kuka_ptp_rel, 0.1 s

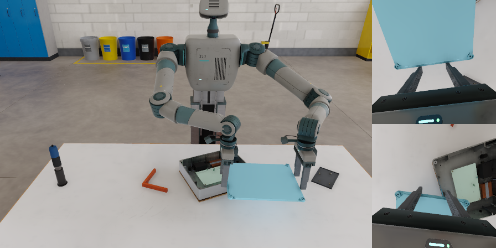R joints 72 7 -82 70 -110 92 156, 669 16 125, 0 -5 -100, -100 6 0, 78. L joints 62 40 -63 80 65 -95 -60, 689 345 127, 0 5 -100, -100 6 0, 78. Torso joints 769. Base. Camera 1648 -141 896, -89 0 -46, 0 100 -1

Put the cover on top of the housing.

R: PTP_REL {A1 -0.22, A2 1.64, A3 -0.05, A4 2.18, A5 0.20, A6 0.00, A7 -1.03}
R: GRIP(77.8)
L: PTP_REL {A1 -0.77, A2 0.29, A3 0.04, A4 3.05, A5 -0.37, A6 -0.65, A7 3.53}
